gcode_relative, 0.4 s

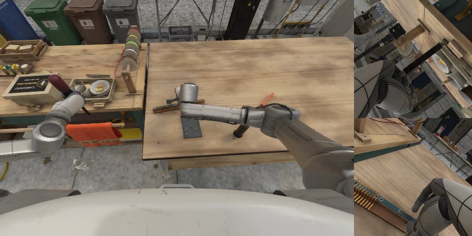R 625 -11 32, 0 0 -100, 98 18 0, 11, tips 17 31 122, 18 70 123, 7 47 80, -11 43 71. L 520 458 235, 70 71 -10, -70 71 11, 0, tips 23 -66 114, 22 -45 69, 6 -43 69, -10 -39 64. Base. Head 0 58. Camera 124 3 683, 53 0 -85, 0 -100 0

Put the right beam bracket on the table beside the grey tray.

T1 G91 G1 X0.1 Y0.7 Z27.4
